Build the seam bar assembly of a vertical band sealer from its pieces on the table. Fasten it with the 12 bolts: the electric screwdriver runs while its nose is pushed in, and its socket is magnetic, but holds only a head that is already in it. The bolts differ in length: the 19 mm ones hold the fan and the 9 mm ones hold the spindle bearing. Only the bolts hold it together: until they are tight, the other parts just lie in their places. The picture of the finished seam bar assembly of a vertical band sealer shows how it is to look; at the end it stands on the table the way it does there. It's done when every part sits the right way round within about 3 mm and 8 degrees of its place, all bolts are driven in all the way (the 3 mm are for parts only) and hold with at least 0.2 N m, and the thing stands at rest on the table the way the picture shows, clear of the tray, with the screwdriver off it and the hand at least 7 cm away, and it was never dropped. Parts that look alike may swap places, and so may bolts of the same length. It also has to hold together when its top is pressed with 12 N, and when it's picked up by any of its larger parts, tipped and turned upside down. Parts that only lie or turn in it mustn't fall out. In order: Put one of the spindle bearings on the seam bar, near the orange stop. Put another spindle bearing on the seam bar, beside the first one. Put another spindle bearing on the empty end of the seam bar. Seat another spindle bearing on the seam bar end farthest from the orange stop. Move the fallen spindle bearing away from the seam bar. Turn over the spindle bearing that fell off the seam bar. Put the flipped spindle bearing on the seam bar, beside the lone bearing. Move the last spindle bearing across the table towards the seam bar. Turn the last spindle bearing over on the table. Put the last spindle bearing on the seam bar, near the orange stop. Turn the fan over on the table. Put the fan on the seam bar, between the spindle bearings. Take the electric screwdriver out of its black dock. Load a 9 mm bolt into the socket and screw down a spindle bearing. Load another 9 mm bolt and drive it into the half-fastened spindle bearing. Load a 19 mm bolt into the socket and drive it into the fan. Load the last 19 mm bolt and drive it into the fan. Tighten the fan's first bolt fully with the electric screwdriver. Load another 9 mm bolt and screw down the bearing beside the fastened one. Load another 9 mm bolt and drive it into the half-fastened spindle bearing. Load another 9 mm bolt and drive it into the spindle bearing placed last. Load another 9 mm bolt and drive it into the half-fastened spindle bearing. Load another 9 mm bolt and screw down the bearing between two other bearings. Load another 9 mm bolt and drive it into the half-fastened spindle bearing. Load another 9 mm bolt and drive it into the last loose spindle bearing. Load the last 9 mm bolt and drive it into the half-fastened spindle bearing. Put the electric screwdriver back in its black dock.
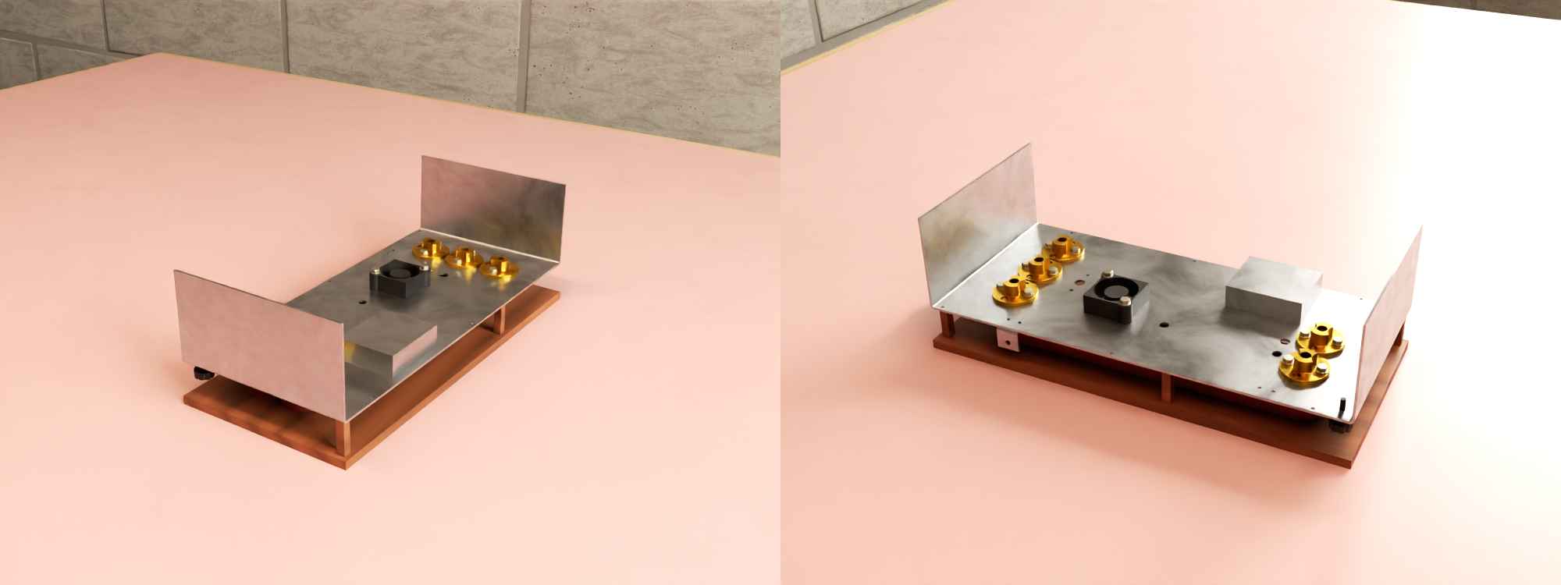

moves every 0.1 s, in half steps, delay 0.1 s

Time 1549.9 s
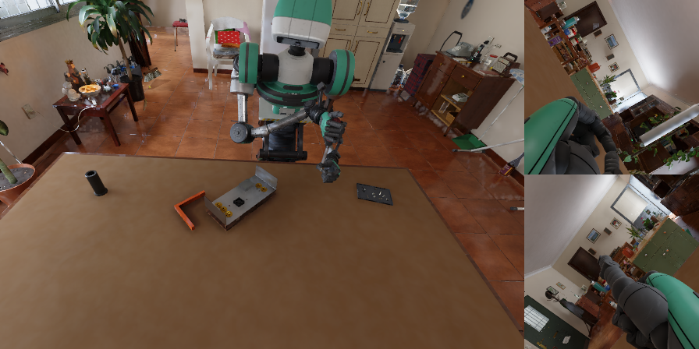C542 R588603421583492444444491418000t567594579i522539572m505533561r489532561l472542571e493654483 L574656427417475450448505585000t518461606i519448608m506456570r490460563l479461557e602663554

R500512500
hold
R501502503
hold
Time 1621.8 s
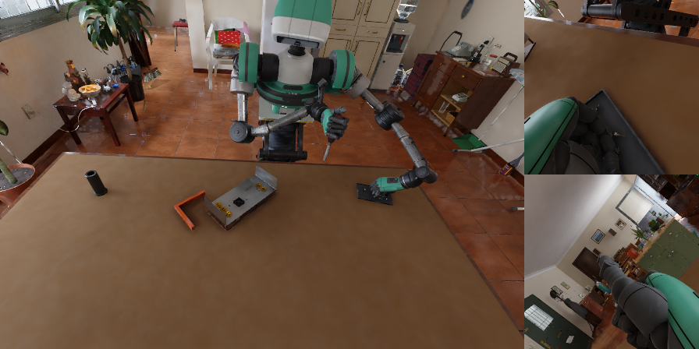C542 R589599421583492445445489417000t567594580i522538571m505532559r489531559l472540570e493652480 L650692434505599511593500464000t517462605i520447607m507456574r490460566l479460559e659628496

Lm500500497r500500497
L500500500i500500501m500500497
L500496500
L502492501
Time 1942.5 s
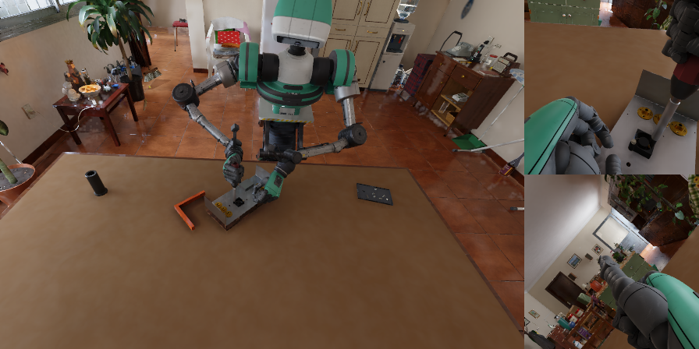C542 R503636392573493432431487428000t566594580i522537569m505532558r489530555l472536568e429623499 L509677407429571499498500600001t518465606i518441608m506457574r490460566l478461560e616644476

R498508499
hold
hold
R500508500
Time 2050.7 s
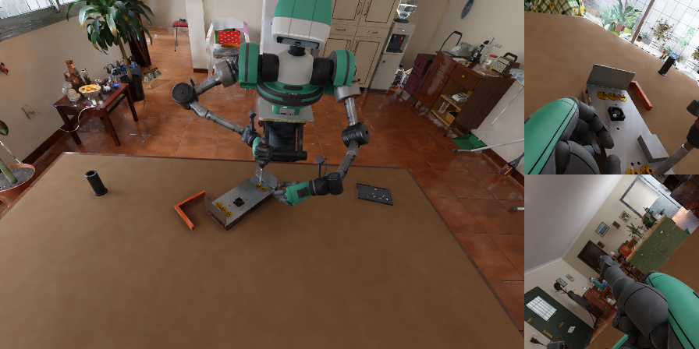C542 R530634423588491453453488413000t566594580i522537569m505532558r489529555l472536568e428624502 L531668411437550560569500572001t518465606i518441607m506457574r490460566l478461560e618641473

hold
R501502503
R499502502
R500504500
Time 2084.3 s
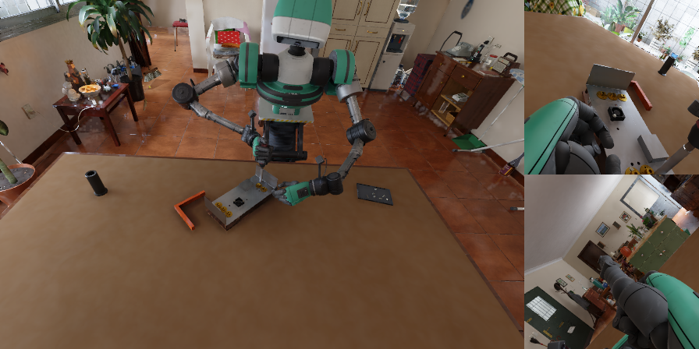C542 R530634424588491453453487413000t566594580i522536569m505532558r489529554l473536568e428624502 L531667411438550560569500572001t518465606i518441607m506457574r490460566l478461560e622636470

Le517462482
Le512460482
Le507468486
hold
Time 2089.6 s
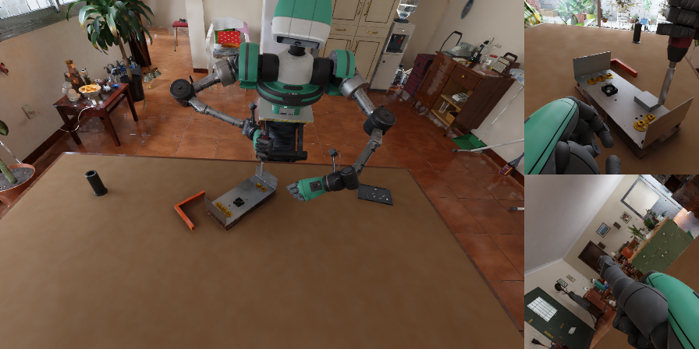C542 R531625424588491453453487413000t566594580i522536569m505532558r489529554l473536568e426620502 L549668413465577553589510544002t518466606i519441608m506457574r490460566l478461560e633619466

R524476499500502500500 L549498509478532490500
R530478498 L550498507478532490500e514478500
R537480498502502501500 L549498509478530490500
R537478498 L551500510476532489500
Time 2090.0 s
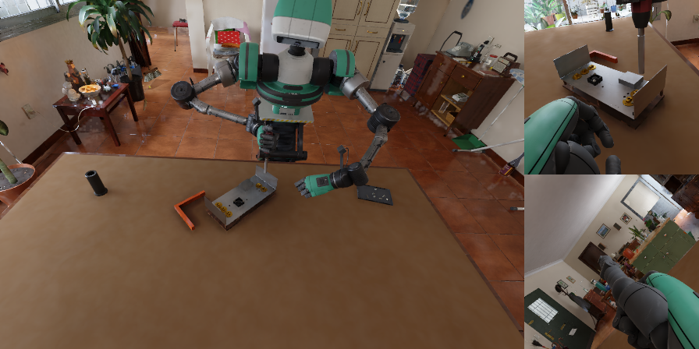C542 R535620423588491453452487413000t566594580i522536569m505532558r489529554l473536568e428621498 L560668415481587545597509523002t518466606i519440608m506457574r490460566l478461560e636616466

R538478501 L553500511478532490500
R536478500499502502500 L554500509479534491500
R537478498 L555500508482534491500
R537476498502502501500 L555502508484536492500
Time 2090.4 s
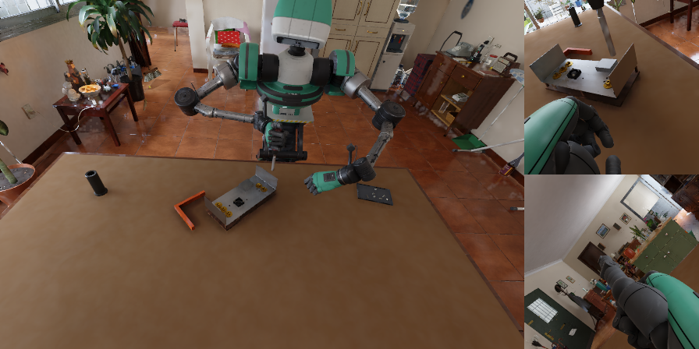C542 R542616423587491452451487414000t566594580i522536569m505532558r489529554l473536568e434626492 L571668416496594533600504500002t518466606i519440608m506457574r490460566l478461560e640613468

R537476498502502501500 L555504508484536492500e511484505
R537476498 L555504508484536492500
R539480499500502500500 L557502509485536490500
R539482499 L557504512487536491500
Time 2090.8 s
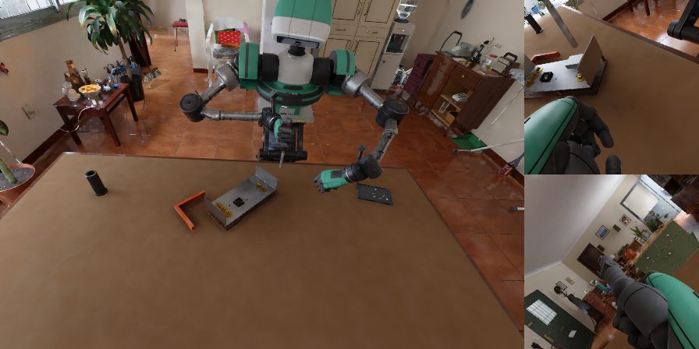C542 R550611423587491451450487414000t566594580i522536569m505532558r489529554l473536568e440629485 L582669417508597521597497475002t518466606i519440608m506457574r490460566l478461560e643610469

R539480499502502501500e540510462 L557504509488538492500
R538480497501504503500 L557508509491538492500
R540484498 L557508509493538493500e511488505
R540484498 L557506509493538493500
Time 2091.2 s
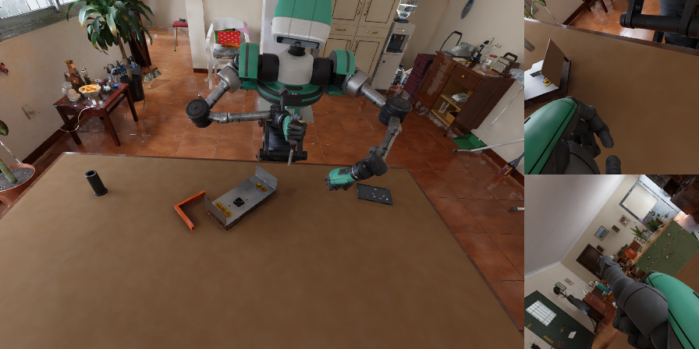C542 R557608422586491450449488415000t566594580i522536569m505532558r489529554l473536568e448631478 L594671419517598509587489452002t518466606i519440608m506457574r490460566l478461560e646609471

R539484499500502500500 L559508508493538493500
R539484499 L560514511494540491500
R542484499 L561514509496540492500
R542486499502502501500 L561514509500540493500
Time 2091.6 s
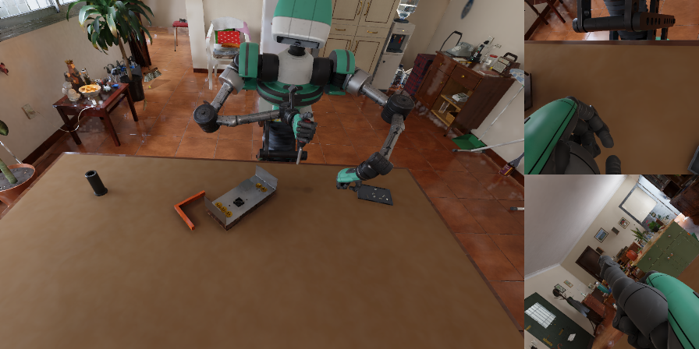C542 R565605422585491448448487416000t566594580i522536569m505532558r489529554l473536568e457633473 L606673420523597498570482431002t518466606i519440608m506457574r490460566l478461560e649607473

R542486499e545500475 L561512509503538495500
R539486499 L563514510504538493500
R540488498499502502500 L563514510504540493500
R539490499 L560516511504540493500
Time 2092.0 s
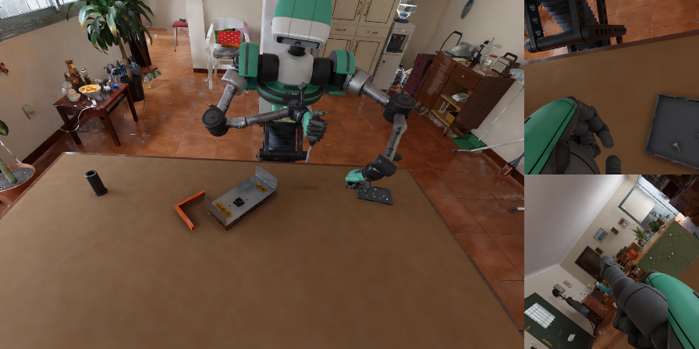C542 R574603421585491448447488416000t566594580i522536569m505532558r489529554l473536568e467634469 L619676422525596492548480415002t518466606i519440608m506457574r490460566l478461560e651607474

R542488499500502500500 L563514510508538496500e509492508
R540488498 L565514510509538497500
R537488498502502501500 L568512509512538496500
R533492500 L566516513514538497500
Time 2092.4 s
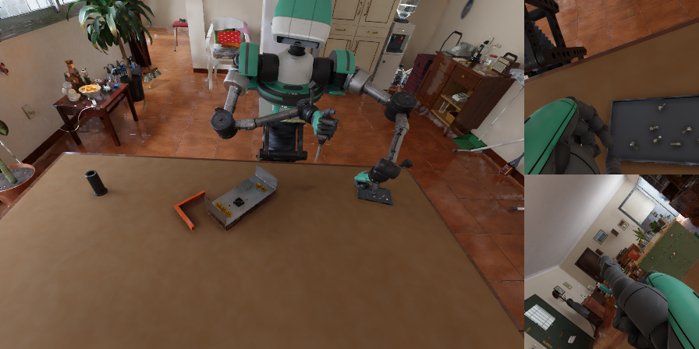C542 R582600421584491447446487417000t566594580i522536569m505532558r489529554l473536568e476634466 L632679424526596490523484404002t518466606i519440608m506457574r490460566l478461560e653606476

R529492500e531492489 L558520510512532496500
R523492498 L543524507508524498500
R516492498 L524520504504514498500
L511510502501506498500
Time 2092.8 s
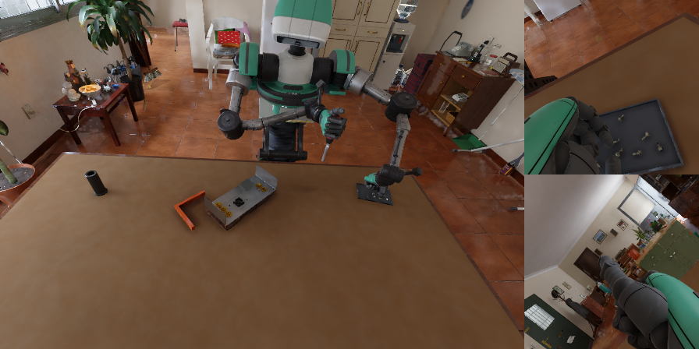C542 R588599420584491446445488417000t566594580i522536569m505532558r489529554l473536568e483633464 L643683426525597492500491400002t518466606i519440608m506457574r490460566l478461560e654607477

hold
hold
hold
hold
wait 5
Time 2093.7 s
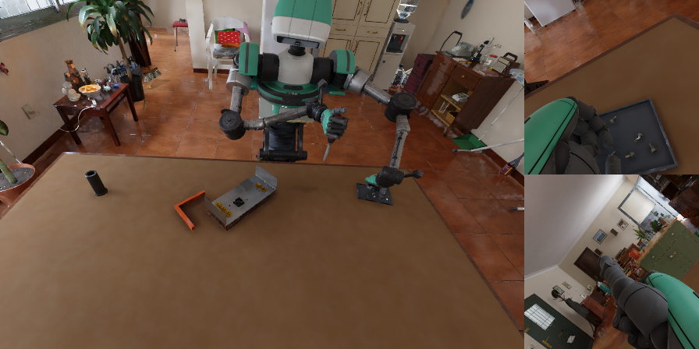C542 R589599420584492446445488417000t566594580i522536569m505532558r489529554l473536568e484633464 L645684426525596492497492400002t518466606i519440608m506457574r490460566l478461560e654607477

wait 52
L500500500
L503510499
L507520497
L511522498
L512518496
L511514498
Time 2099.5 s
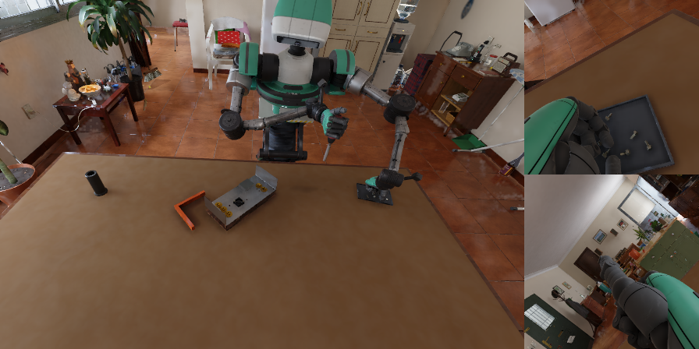C542 R589599420584492446445488417000t566594580i522536569m505532558r489529554l473536568e484633464 L645687426525596492498492400002t518466606i519440608m506457574r490460566l478461560e653609477

L510512499
L506510502
L503508502
L501506503
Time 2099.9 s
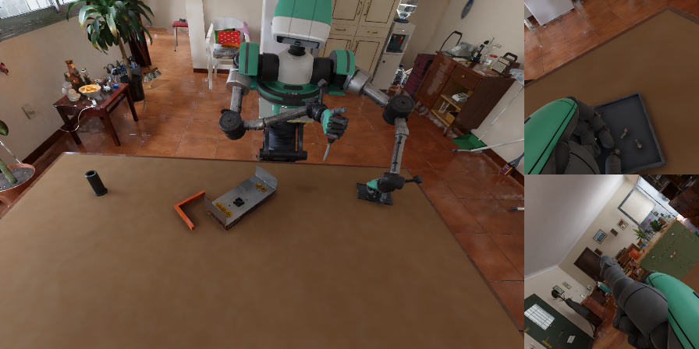C542 R589599420584492446445488417000t566594580i522536569m505532558r489529554l473536568e484633464 L648690425525596492498492400002t518466606i519440608m506457574r490460566l478461560e652610477

hold
L500502500
hold
hold
Li499499501
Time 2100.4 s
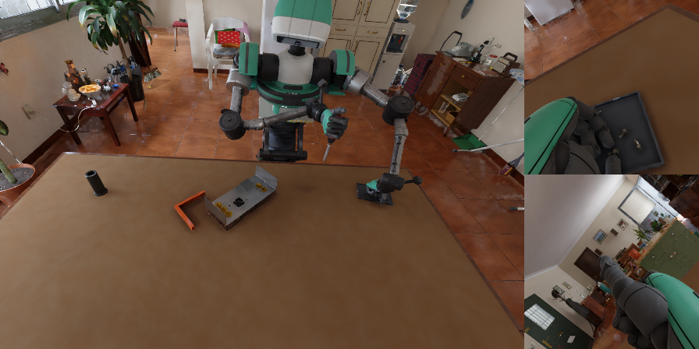C542 R589599420584491446445488417000t566594580i522536569m505532558r489529554l473536568e484633464 L648691426525596492497492400002t518466606i518441608m506457574r490460566l478461560e652610477

hold
hold
Li499499502
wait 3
L499504502
L499504504
hold
hold
Li499497502
Lt500495500i500504501
hold
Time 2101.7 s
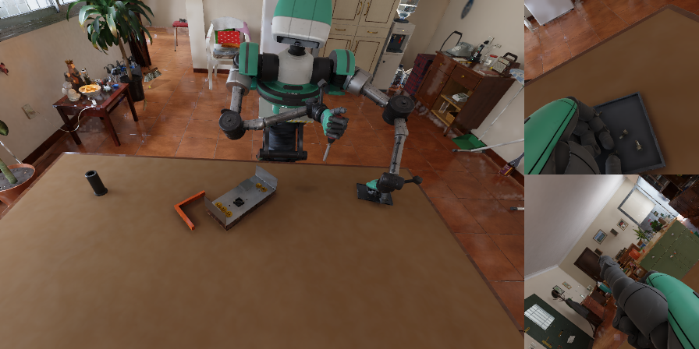C542 R589599420584492446445488417000t566594580i522536569m505532558r489529554l473536568e484633464 L648691426525596492497492400002t518466606i518442607m506457574r490460566l478461560e652610477

Li501505500
Lt500498500i501504500
Lt500501500i500501500
Lt500500499i500502500m500500498r500499498l501499498
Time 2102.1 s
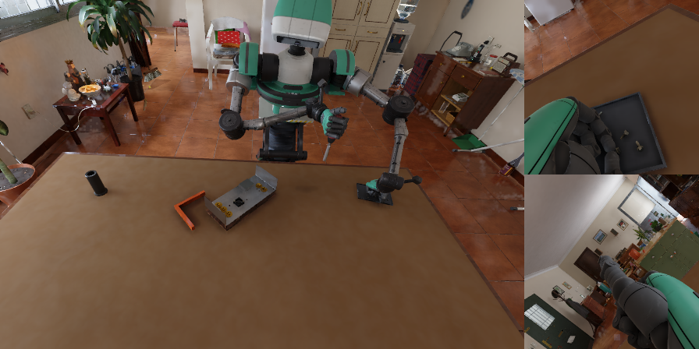C542 R589599420584492446445488417000t566594580i522536569m505532558r489529554l473536568e484633464 L648691426525596492498492400000t518461606i519447607m506457574r490460566l478461560e652610477

Lm500500497r500500497
Lt500499499m500500497r500500497l501500497
Lt500498499m500500497r500500497l500500498
Lm500500497l500500498
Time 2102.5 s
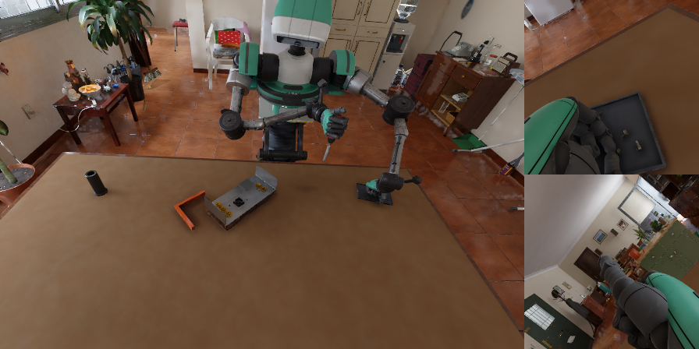C542 R589599420584491446445488417000t566594580i522536569m505532558r489529554l473536568e484633464 L648691426525596492498492400000t517462606i519449607m507457571r490460563l479460557e652610477

Lr500499498
hold
L500502500
hold
L500500500
L500496500
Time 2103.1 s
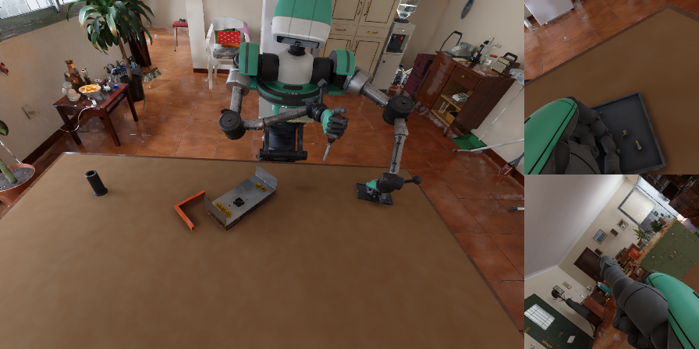C542 R589599420584491446445488417000t566594580i522536569m505532558r489529554l473536568e484633464 L648691426525596492498492400000t517462606i519449607m507456569r490459561l479460555e652610477

L500492500t500499500m500500501r500500501
L502488501
L502484501t500499500l500500501
L500480500m500500501
